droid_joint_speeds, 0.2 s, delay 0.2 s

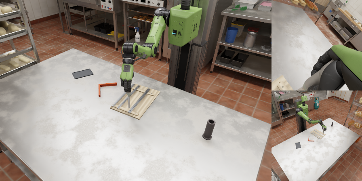R joints 60 -17 60 -83 -17, 712 39 186, 4 -2 -100, 88 48 2, 22, tips 16 20 124, 23 57 125, 6 57 125, -11 43 57. Torso joints 613. Base. Camera 1403 634 845, -63 -50 -59, -62 79 0

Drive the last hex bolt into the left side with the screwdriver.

[0.00, -0.01, 0.01, -0.01, 0.00, 0.93, 0.000, 0.000, 0.000, 0.000, 0.000, 0.000, 0.000, 0.000, 0.000, 0.000, 0.000, 0.000, 0.000, 0.000, 0.000, 0.00]
